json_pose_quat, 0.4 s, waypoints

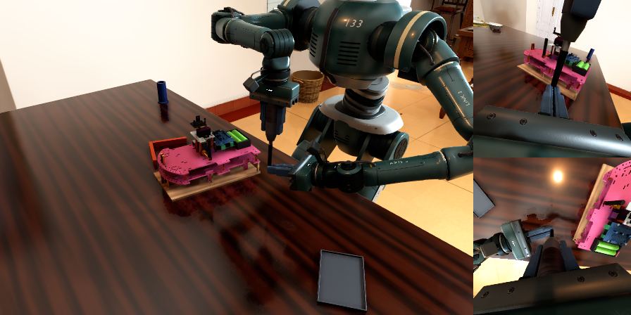R 433 84 219, 1 0 -100, 34 -94 0, 31. L 432 95 98, 34 -92 -22, -94 -35 0, 2. Base. Camera 1024 696 634, -53 -68 -51, -79 62 0
{"right": {"position": [0.433, 0.084, 0.219], "rotation": [0.001, 0.985, 0.174, 0.003], "gripper": 0.031}, "left": {"position": [0.432, 0.095, 0.098], "rotation": [0.357, 0.641, -0.446, 0.513], "gripper": 0.002}, "base": [0.000, 0.000, 0.000]}

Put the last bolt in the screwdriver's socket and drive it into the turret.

{"right": {"position": [0.432, 0.085, 0.217], "rotation": [-0.001, 0.985, 0.174, 0.003], "gripper": 0.000}, "left": {"position": [0.432, 0.094, 0.099], "rotation": [0.357, 0.638, -0.446, 0.516], "gripper": 0.010}}
